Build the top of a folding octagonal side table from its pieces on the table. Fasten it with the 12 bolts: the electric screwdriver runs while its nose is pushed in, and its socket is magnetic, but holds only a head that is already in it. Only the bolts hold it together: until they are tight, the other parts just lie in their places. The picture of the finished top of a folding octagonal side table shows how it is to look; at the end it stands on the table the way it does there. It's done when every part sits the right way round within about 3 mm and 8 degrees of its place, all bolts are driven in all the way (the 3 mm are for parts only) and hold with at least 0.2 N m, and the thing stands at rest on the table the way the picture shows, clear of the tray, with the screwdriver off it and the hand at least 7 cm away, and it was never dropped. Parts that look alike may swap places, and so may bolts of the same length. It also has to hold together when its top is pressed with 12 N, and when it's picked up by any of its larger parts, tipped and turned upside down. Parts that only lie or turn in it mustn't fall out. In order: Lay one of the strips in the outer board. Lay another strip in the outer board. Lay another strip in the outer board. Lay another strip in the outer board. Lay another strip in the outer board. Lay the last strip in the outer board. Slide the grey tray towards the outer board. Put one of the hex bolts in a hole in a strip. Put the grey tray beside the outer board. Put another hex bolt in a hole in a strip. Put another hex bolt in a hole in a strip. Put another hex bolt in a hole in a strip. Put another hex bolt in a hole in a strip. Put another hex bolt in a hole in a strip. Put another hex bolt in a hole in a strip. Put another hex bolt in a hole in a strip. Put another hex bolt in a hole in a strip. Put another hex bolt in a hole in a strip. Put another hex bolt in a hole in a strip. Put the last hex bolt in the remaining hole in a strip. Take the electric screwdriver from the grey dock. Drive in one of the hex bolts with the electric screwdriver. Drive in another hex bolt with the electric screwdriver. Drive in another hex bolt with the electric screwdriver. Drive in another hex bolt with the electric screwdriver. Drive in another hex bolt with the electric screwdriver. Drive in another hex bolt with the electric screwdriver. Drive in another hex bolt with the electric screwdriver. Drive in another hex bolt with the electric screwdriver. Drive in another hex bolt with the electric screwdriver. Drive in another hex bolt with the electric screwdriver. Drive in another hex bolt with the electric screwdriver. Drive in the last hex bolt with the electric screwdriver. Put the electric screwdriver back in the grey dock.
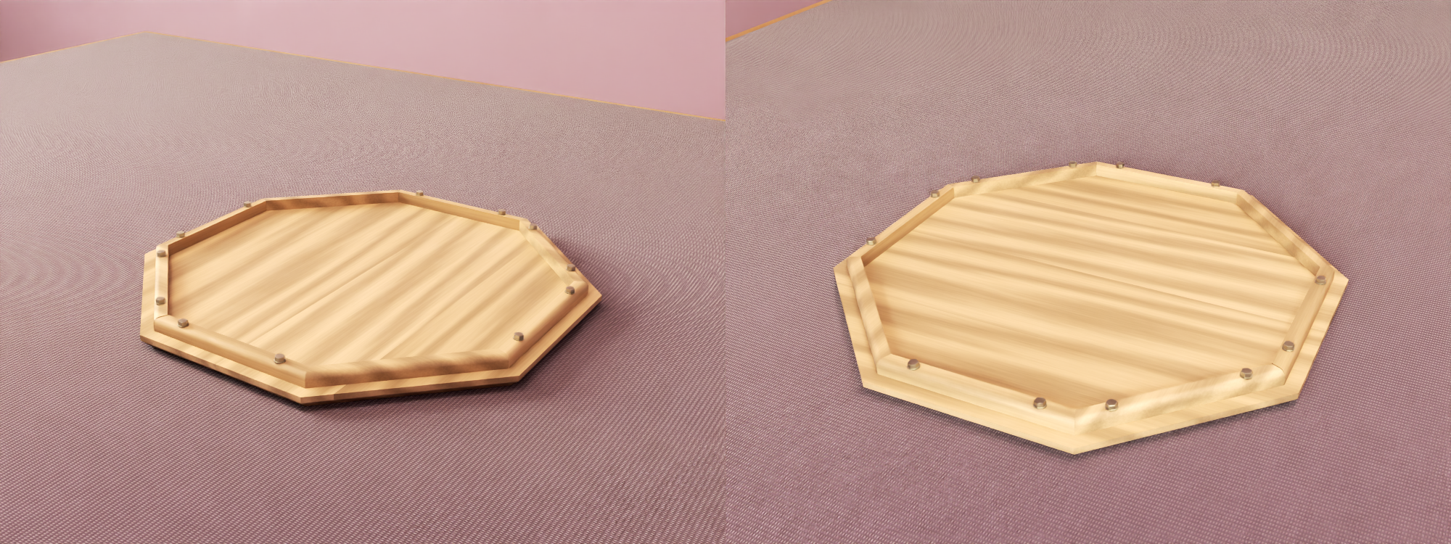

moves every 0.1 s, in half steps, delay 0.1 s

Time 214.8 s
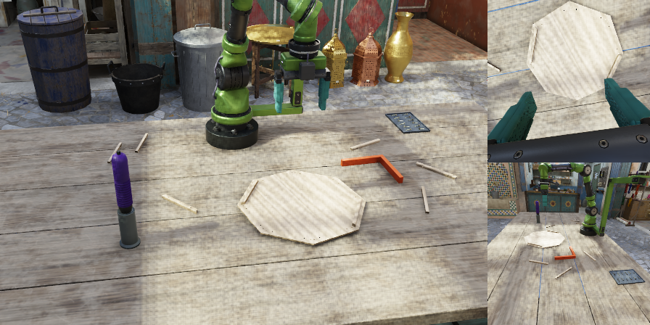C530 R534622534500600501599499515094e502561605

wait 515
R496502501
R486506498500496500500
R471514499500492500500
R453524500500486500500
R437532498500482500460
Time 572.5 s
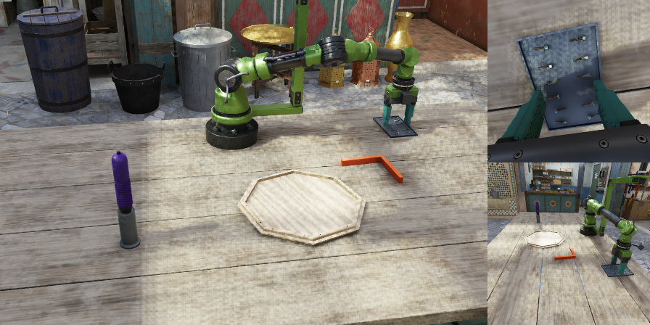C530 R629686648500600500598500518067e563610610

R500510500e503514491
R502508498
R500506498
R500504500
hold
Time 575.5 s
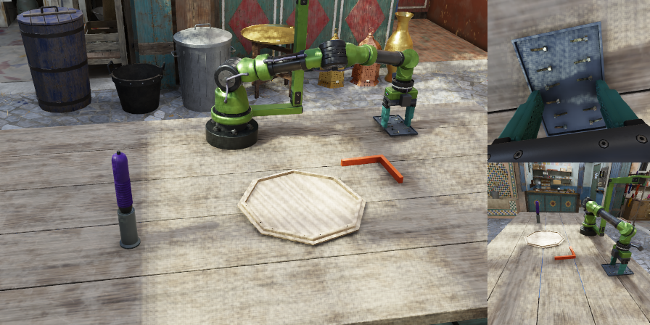C530 R629686648500600500598500518072e564612609

hold
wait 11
R500492500
R500486500
R500478500
R500468500
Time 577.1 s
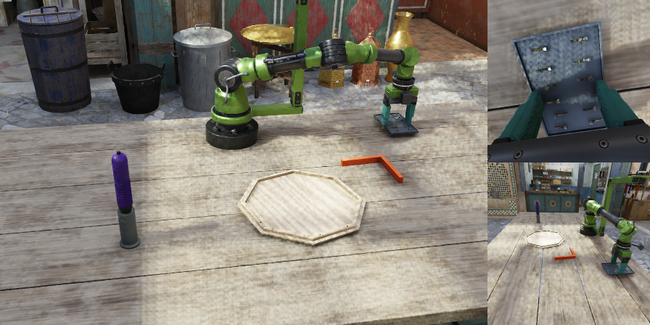C530 R629685648500600500598500518072e564611609

R498464498
R488466488500502500500
R475472474
R461482458500504500500e468472442
R446490446500506500500
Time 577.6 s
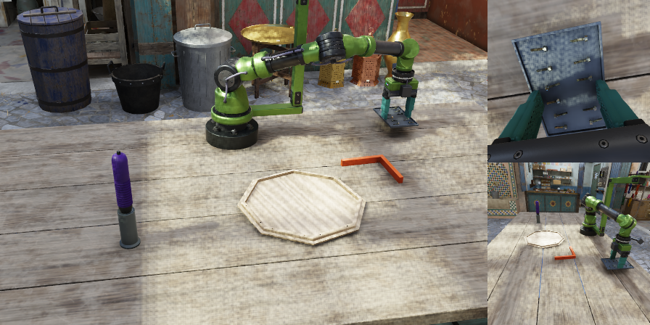C530 R626678645500600500599500517072e561606606

R439494437500508500500
R436494434502508500500
R436496434500508500500
R435498438500506502500e442478443
R434498442500506502500
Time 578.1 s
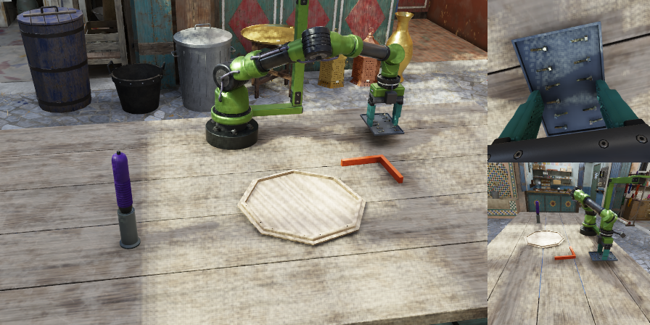C530 R610677628501600500599499510072e547598588

R431496440500508500500
R431494438500508500500e427478453
R431494436500508502500
R431496440500508502500
R430496443500508500500
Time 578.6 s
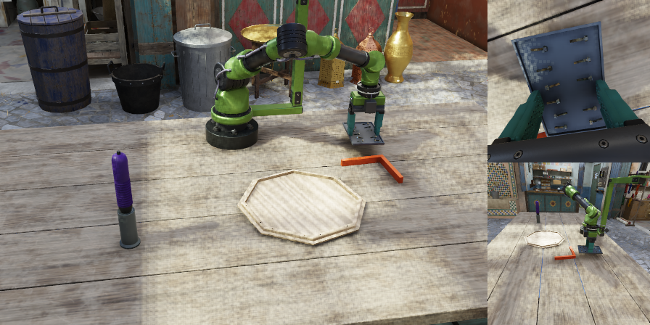C530 R592677612501600500600499503072e529592574

R430496443500508500500e420484473
R429496441500508502500
R428496443500506502500
R426494443500506500500e413486490
R426494443500508502500
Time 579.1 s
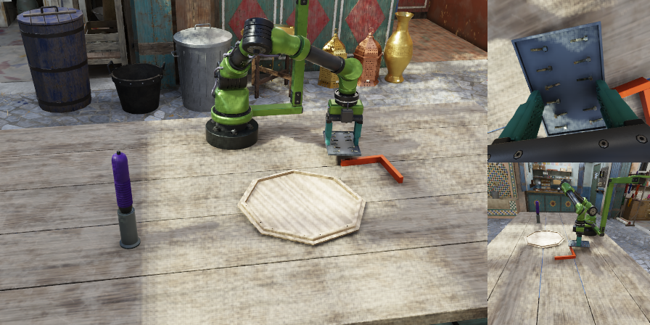C530 R572677596501600500600499496072e507587568

R426496443500508502500
R426496445500508500500e412492507
R426496445500508500500
R426496445500508502500
R424496448498508502500e419496524
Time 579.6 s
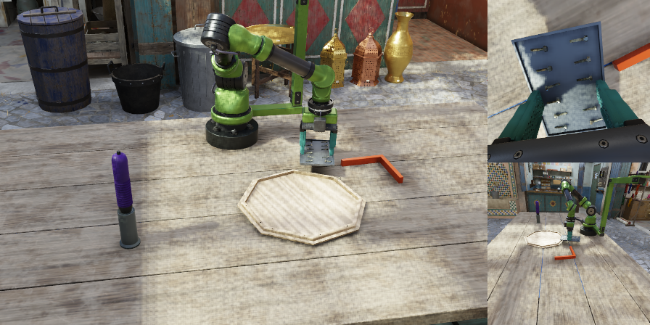C530 R552677581501600501599499489072e483585568

R422496448498508500500
R420496448500506500500
R419496451500506500500
R419496453500508502500e432502540
R419494453500508502500
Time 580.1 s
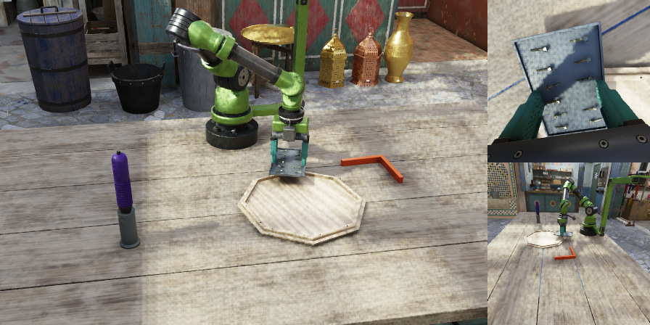C530 R530677567501600500598499483072e461584577

R423494452500508500500
R437496462500506500500
R450496470500506502500
R457494475e501476530
R449496472502504500500e545430551
